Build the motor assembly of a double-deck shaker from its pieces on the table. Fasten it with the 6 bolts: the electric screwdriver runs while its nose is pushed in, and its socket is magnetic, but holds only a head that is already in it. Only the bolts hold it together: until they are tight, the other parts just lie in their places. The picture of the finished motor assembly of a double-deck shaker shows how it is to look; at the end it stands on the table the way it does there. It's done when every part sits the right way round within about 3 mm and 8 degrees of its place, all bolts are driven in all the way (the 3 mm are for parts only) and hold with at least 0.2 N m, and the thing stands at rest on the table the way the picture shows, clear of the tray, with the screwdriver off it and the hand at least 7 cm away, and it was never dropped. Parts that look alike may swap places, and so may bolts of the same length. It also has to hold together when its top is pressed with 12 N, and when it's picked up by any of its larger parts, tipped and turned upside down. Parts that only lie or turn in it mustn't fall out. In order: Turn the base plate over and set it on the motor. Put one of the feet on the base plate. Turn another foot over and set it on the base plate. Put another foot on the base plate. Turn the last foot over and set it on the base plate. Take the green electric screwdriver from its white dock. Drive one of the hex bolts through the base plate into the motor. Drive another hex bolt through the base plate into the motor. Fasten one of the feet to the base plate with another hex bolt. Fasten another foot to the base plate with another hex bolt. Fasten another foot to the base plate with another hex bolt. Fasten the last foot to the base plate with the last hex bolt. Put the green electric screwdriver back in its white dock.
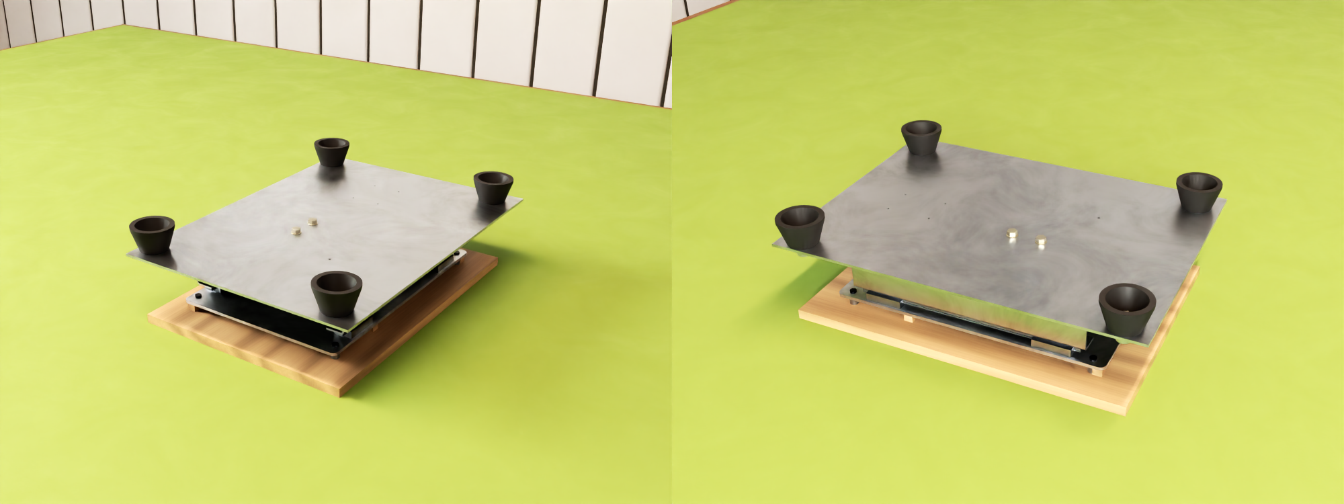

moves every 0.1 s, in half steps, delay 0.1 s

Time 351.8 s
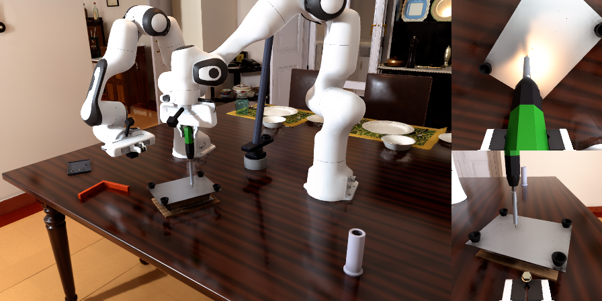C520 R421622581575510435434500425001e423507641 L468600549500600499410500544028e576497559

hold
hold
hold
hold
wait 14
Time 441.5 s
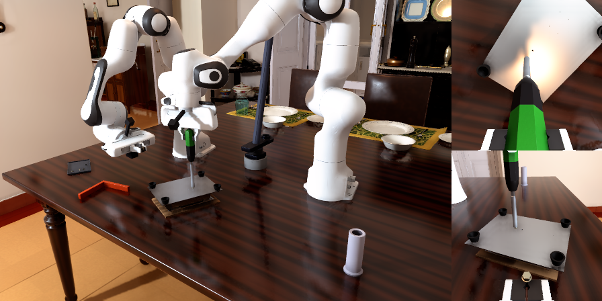C520 R421622581575510435434500425001e423507641 L469601550500600497410501543028e575497559

L459412519501500501500
L435428531503500500500
L418444540503500500500
L411452544503502500500
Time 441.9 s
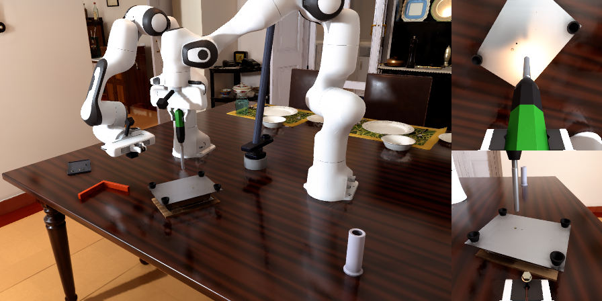C520 R421622581575510434434500425001e423507641 L459585555500600498410501543028e575497560

L410452546503502503500
L414456550
L418458554
L421462560
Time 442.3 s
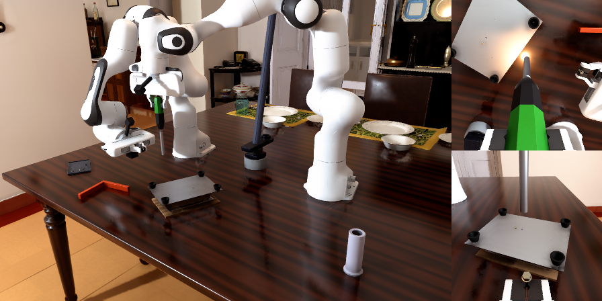C520 R421622581575510434434500425001e423507641 L440576564500600500410500544028e561501557

L424466562499500501500
L431472561
L444476551499500501500
L459482535499500501500
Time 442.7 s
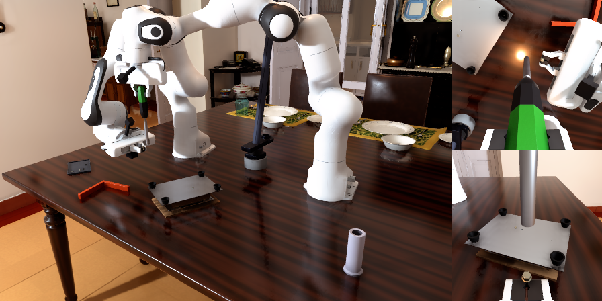C520 R421622581575510435434500425001e423507641 L425569577500600499410501543028e546509558

L475488520
L489496509
L497498503
hold
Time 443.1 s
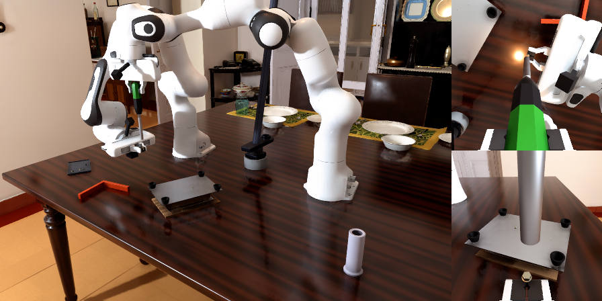C520 R421622581575510434434500425001e423507641 L421568581500600498410500543028e539514560

hold
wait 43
L501508501
L500520503
L499528504
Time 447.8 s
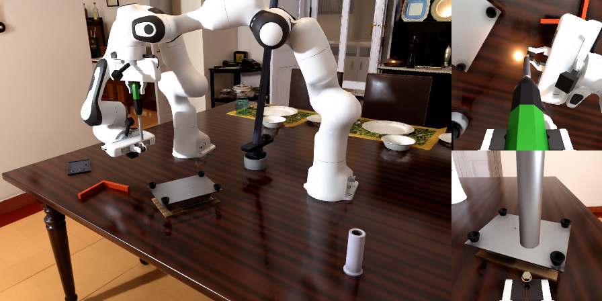C520 R421622581575510435434500425001e423507641 L421569581499600498410500543028e539514559

L499526504
L500518503
L500508500
L500504500
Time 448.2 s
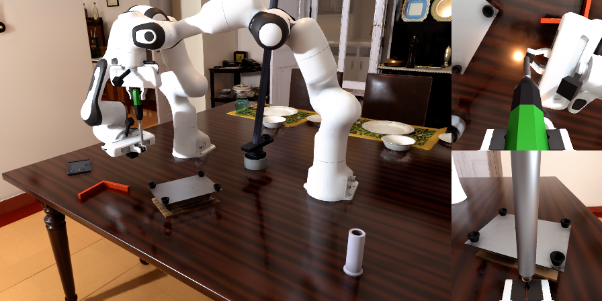C520 R421622581575510435434500425001e423507641 L421574582499600498410500543028e539514560

L500502500
hold
L500500500
L500502500
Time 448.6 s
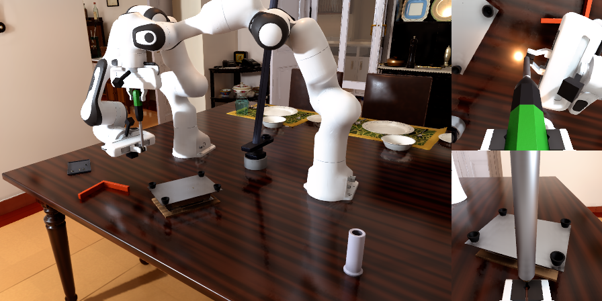C520 R421622581575510435434500425001e423507641 L421574582499600498410500543028e539515559

L500506500
L500508500
L500508500
L500512500
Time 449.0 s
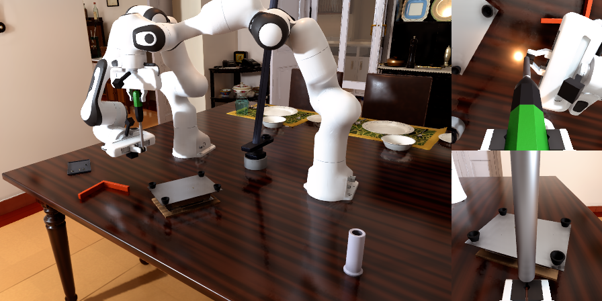C520 R421622581575510435434500425001e423507641 L421575582499600498410500543028e539515559

L500514500
hold
hold
hold
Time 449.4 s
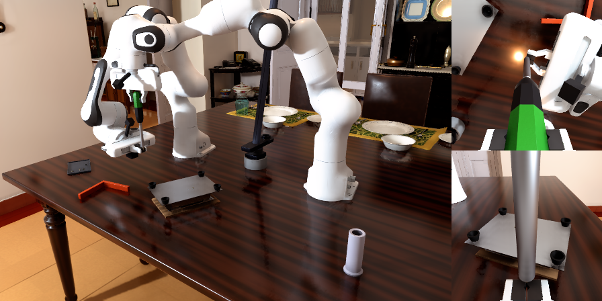C520 R421622581575510434434501425001e423507640 L421576582500600498410501543028e539515559

hold
L500504500
L500500500
L500498500
